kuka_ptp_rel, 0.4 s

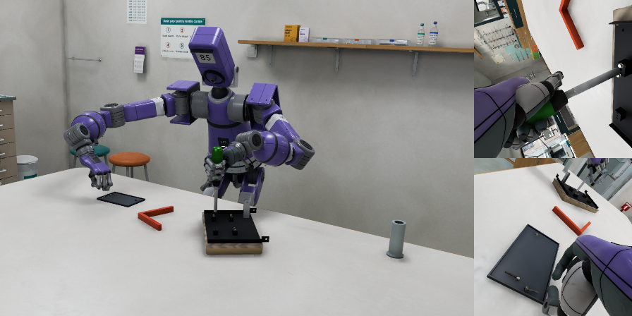R joints 112 46 -83 60 118 -69 -71, 615 -256 794, 0 0 -100, 24 97 0, 4, tips 17 33 106, 18 60 108, 6 43 74, -10 40 66. L joints 88 44 -43 90 44 -39 -63, 744 241 932, 88 34 -33, -32 94 10, 0, tips 66 -95 79, 21 -31 72, 5 -28 60, -10 -25 54. Torso joints 303. Base. Camera 2004 725 1324, -92 -31 -23, -33 94 4

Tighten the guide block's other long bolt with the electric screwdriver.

R: GRIP(3.8)
L: PTP_REL {A1 0.99, A2 -0.03, A3 -0.02, A4 -0.11, A5 0.66, A6 -0.78, A7 -0.26}
